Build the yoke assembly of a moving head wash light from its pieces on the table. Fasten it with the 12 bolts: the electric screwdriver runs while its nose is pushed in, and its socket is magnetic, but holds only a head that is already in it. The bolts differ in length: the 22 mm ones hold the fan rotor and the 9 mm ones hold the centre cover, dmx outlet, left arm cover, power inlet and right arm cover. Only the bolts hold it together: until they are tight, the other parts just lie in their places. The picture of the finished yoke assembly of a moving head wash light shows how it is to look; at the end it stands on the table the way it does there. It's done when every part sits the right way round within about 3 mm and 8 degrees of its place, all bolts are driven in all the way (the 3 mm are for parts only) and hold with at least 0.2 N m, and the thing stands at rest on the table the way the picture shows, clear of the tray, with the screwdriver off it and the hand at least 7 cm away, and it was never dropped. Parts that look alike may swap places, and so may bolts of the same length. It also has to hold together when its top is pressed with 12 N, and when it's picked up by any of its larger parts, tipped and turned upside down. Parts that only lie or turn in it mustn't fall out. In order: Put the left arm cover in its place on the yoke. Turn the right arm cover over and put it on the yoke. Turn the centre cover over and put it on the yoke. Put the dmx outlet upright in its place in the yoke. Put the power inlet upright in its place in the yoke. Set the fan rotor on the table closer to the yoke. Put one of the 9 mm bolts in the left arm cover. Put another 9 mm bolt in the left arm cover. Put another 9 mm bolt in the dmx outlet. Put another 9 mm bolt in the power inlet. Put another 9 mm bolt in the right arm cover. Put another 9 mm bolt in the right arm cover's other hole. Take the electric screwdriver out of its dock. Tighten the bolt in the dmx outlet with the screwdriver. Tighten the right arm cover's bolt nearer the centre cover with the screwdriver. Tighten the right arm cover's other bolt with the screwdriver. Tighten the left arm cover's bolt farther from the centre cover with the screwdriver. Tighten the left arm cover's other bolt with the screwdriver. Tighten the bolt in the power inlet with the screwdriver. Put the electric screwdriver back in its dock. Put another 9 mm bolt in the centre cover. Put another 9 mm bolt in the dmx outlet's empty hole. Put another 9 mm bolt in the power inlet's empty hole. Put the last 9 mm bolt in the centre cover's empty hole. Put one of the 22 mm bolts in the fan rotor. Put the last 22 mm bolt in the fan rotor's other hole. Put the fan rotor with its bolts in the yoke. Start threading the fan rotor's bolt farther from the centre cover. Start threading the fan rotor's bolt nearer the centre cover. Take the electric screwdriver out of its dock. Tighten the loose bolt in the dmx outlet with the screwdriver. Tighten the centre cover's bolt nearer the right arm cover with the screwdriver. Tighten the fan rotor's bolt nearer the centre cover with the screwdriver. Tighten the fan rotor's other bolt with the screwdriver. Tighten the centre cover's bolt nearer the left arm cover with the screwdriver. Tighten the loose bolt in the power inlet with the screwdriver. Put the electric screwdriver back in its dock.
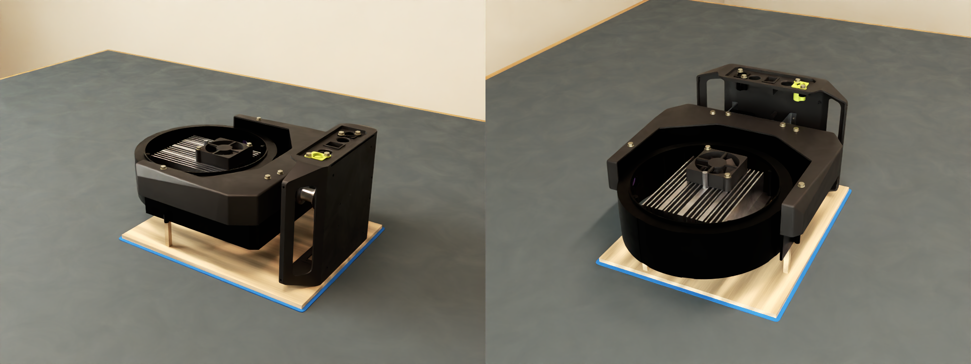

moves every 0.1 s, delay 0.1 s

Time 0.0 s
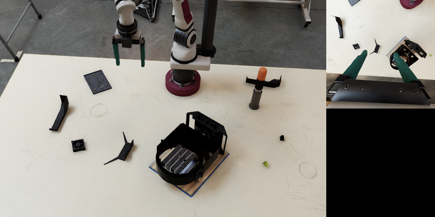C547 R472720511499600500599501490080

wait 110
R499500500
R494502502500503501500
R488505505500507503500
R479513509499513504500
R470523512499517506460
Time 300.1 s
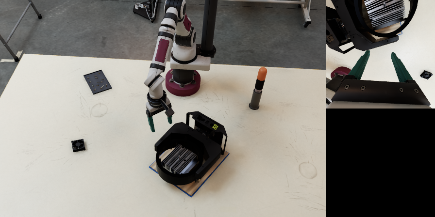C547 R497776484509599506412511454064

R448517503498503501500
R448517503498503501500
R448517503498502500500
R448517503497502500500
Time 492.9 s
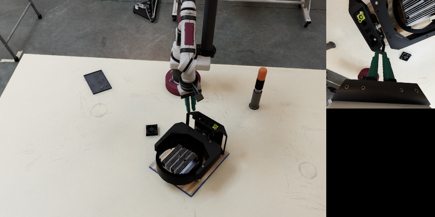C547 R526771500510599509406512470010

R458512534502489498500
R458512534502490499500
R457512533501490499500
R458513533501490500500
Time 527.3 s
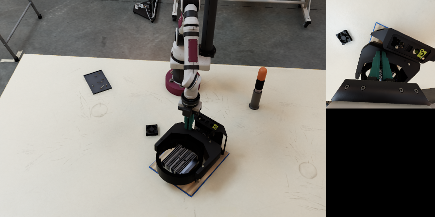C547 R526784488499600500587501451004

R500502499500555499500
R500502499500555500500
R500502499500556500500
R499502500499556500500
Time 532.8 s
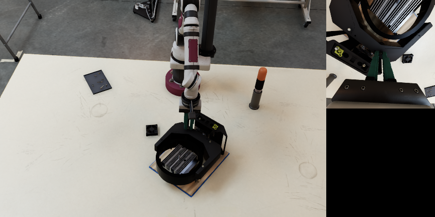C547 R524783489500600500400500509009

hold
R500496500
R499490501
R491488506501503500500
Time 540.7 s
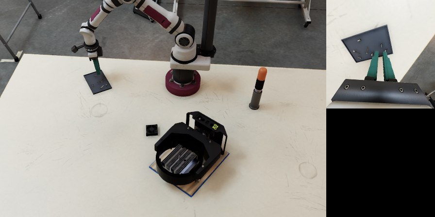C547 R420806599508600501493500600012

R486505499500499500500
R485507499
R488509500500498501500
R494510500
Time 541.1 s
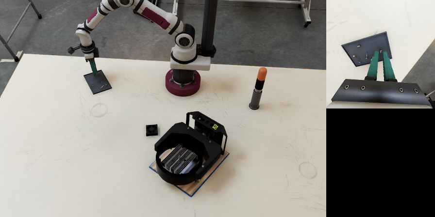C547 R415808598508600501492500600012

R498508500
R500506500
R500503500
hold
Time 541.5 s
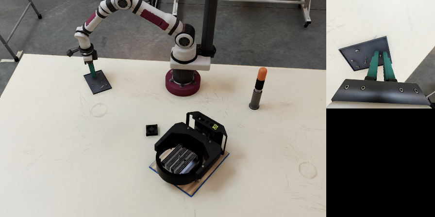C547 R413811598507600501491500600012

hold
R500500500500500500488
hold
hold
hold
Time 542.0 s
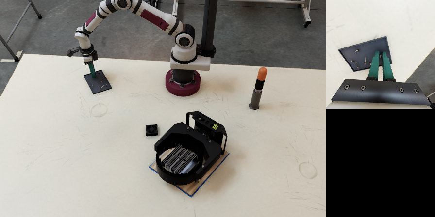C547 R413811598507600501491500600006

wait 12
R500497499
R500490499
R504485492496496499500
R511484479490488499500
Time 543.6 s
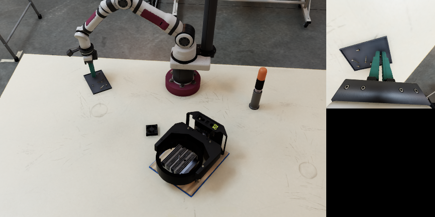C547 R413809598507600501491500600006

R518487467484481499500
R523491458479476499500
R527495453477473499500
R529497452476472500500
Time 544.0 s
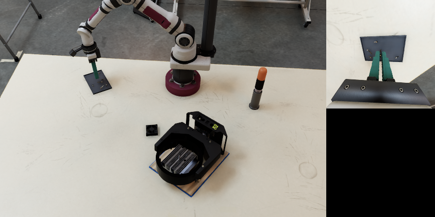C547 R420804586510598483467519592006

R530498453475473502500
R531499453476474503500
R531499453476474504500
R532499454476474504500
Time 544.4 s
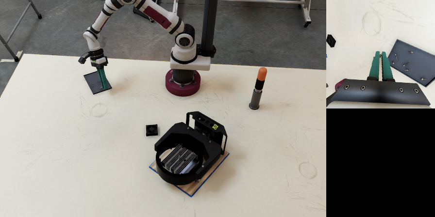C547 R432804566520589458434544561006

R532500455477475504500
R532500455477475505500
R533499456477475505500
R533498456477475505500
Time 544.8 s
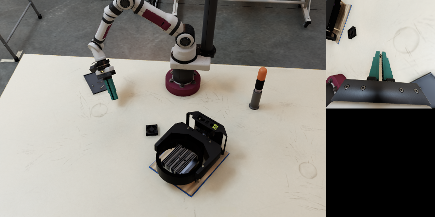C547 R443804549532576443418552523006

R533498457476475505500
R533497458476475505500
R534497459476476506500
R535496459475476506500
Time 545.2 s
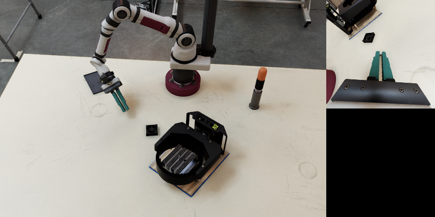C547 R459803528552556436415543469006

R535496461474477505500
R534497462474477505500
R531499465477480505500
R525502472481484505500
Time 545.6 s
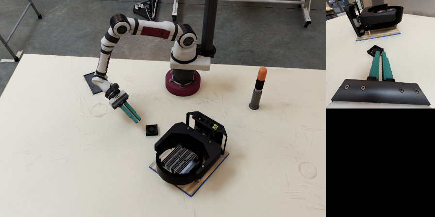C547 R473802511570538440431518430006

R517506481486490503500
R508510491493495501500
R502509497
R500505499
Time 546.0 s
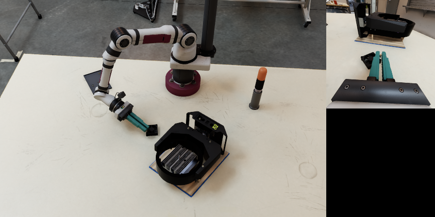C547 R481803503578530446443501418006

hold
hold
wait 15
R500501500
R500503500
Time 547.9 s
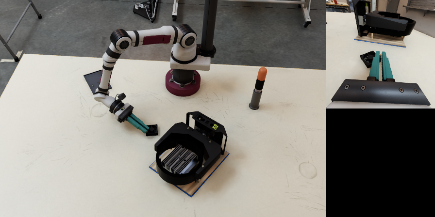C547 R481805502579530446443500418006

R500503500
R500502500
hold
R500501500
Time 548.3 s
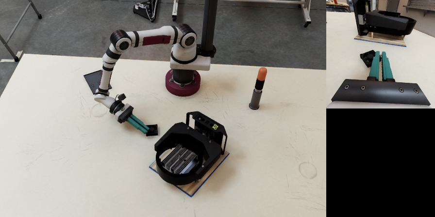C547 R481806502579530446443500418006

R500502500
hold
R500502500
R500502500
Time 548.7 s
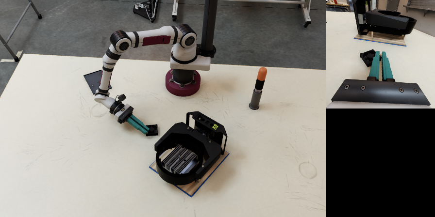C547 R481807502579530446443500418006

hold
R500501500
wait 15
R500500500500500500514
R500500500500500500506
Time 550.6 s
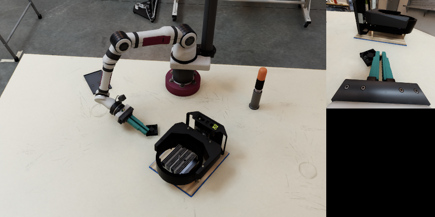C547 R481808502579530446443500418006

hold
hold
hold
hold
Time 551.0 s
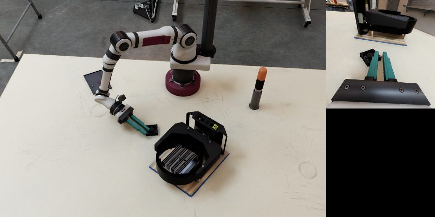C547 R481808502579530446443500418012

R500497500
R500491500
R501488500497496504500
R504490501490486511500
R507494502484478516500
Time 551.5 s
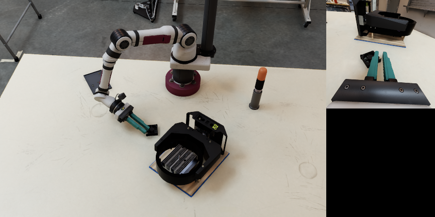C547 R481805502579531447445498417012

R507497502482474518500
R506499502481472519500
R506500503480471519500
R505500503480470517500
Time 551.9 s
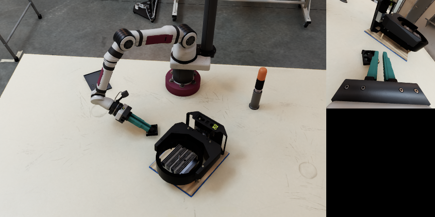C547 R484802503585541468482465408012

R504500503481470516500
R503500502481470516500
R503500502481469515500
R502500502481468514500
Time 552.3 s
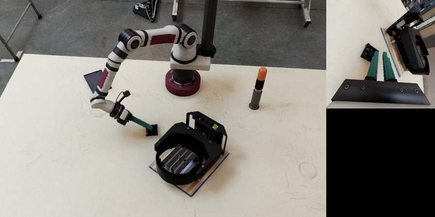C547 R487802504582556491532441426012

R501500502481468513500
R500501502482468513500
R499500501482467512500
R499500500482466512500
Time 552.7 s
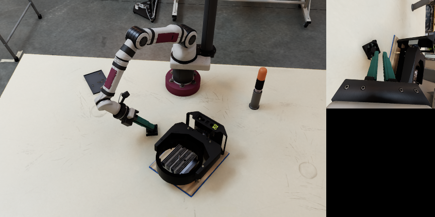C547 R488802505569571509570436469012

R499500500483466511500
R498501500484466511500
R497501499484465511500
R497500499484465510500
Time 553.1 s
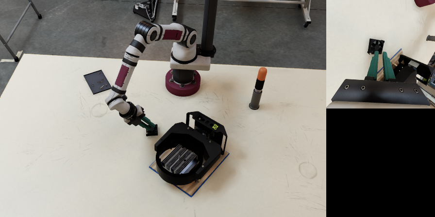C547 R488802505552583519582445517012

R497500499485465510500
R497500497485465511500
R497500497485465511500
R497500497485465511500
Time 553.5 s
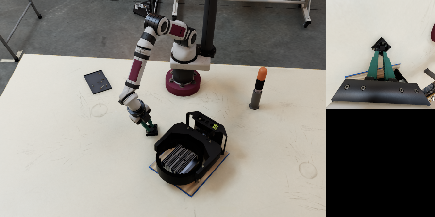C547 R487802505525595517562470573012

R498500496486466511500
R498500495488471510500
R499501496491479507500
R499501498495487504500
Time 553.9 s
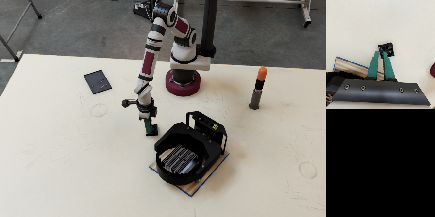C547 R485803504506600506526493596012

R499501500498494502500
hold
hold
hold
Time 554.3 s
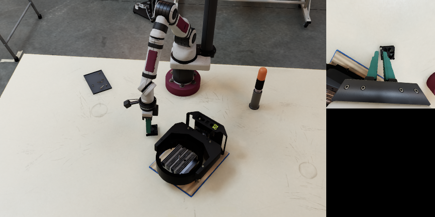C547 R485803504500600500509500600012

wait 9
R500501500
R497505500
R494509501
R494510501
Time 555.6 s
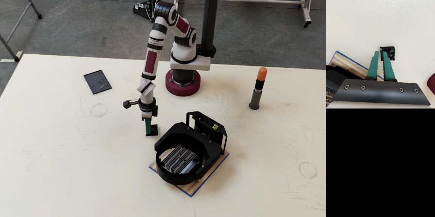C547 R484805504500600500510500600012

R496509500
R498507500
R499505500
hold
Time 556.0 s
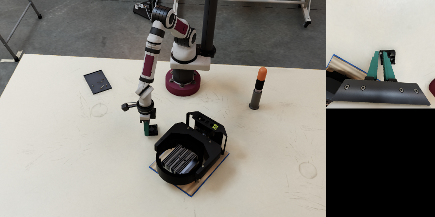C547 R483808504501600500510500600012

hold
R500500500500500500488
hold
hold
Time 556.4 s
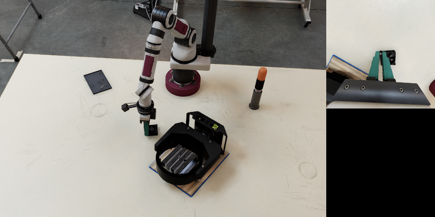C547 R483808504501600500510500600008

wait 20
R500497500
R500492500
R500486500
R501481499500499500500
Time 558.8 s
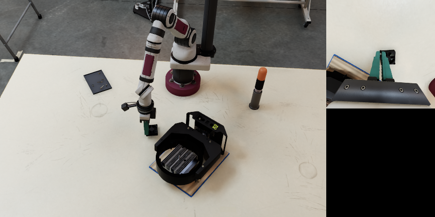C547 R482807504500600500510500600004

R504476490500491500500
R510470479500480500500
R515466470500471500500
R518464465499467500500
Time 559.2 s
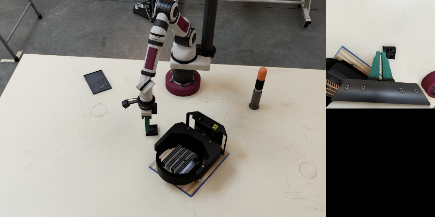C547 R484797500500600500496500600004

R520464464499467500500
R521464464500467500500
R521474466500470499500
R520488469500473498500
